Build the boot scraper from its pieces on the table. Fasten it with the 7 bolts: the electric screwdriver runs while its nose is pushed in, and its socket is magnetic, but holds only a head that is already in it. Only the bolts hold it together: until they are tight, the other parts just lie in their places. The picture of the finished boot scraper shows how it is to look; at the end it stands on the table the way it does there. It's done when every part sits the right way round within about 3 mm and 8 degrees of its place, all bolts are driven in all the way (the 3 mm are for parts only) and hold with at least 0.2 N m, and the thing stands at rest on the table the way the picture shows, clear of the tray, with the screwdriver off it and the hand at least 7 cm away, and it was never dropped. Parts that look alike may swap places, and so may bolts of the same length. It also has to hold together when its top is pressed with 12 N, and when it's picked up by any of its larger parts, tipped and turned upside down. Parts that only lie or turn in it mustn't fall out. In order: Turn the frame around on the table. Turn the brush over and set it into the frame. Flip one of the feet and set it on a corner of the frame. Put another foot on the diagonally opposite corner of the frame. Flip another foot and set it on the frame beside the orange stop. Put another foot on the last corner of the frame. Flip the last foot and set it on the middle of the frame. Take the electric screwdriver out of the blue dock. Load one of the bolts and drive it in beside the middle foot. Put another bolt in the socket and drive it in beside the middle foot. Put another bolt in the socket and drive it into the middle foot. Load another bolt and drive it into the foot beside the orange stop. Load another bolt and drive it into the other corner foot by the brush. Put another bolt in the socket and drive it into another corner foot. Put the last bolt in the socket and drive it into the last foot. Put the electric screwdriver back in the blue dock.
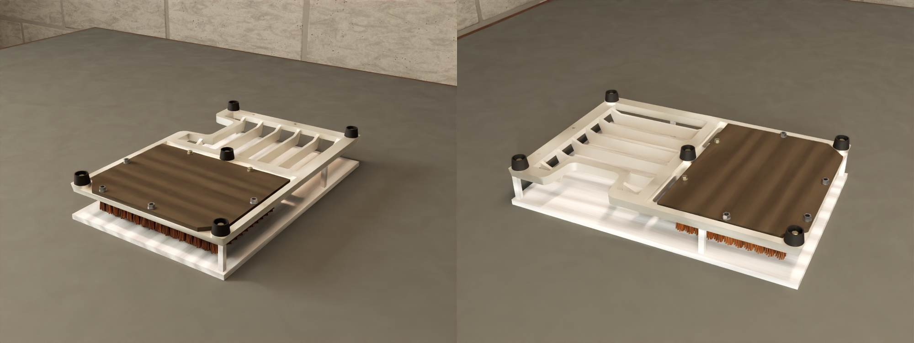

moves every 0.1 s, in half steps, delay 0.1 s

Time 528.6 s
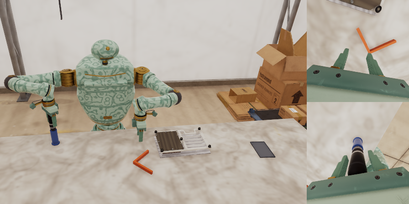C530 R363723559500600500430500571056e300676594 L492727537500600500520500402050e541687588

R499498502
hold
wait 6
R499490502
R499476502
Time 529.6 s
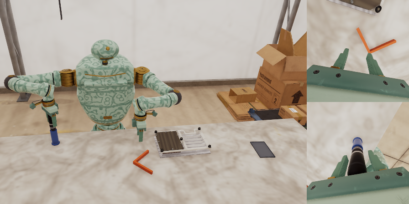C530 R362722559500600500430499571056e300675594 L492727537500600500520500402050e541687588

R502456501
R502438501
R502426501e507472492
R501422503 Le500500500
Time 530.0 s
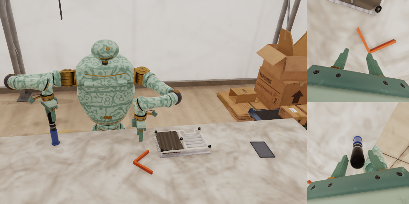C530 R363710559500600500430500571056e301672593 L492727537500600500520500402050e541687588

R499432502e508474490
R498452499 Le503506497
R500468500e503482497
R499488502 Le501504498
